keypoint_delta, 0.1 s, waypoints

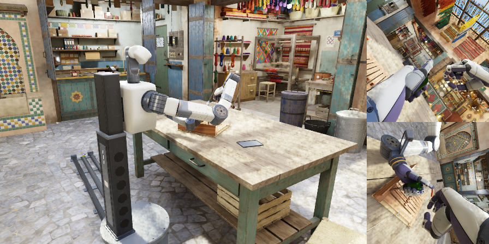R 267 366 1743, 25 86 44, -87 0 50, 1, tips 17 35 106, 18 59 108, 6 43 74, -10 40 66, -21 39 60. L 231 420 1740, 97 -23 -5, -1 20 -98, 0, tips 68 -94 79, 21 -44 87, 5 -35 77, -11 -32 72, -28 -43 76. Base. Camera 609, 0 28 96, 100 1 0

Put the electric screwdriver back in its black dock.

R501501501496500502504500498t500501500i500500501m500500500r500500500l500500500 L500495501500501501500501501t496499501i500501496m500498496r500499495l500500498 B500501500
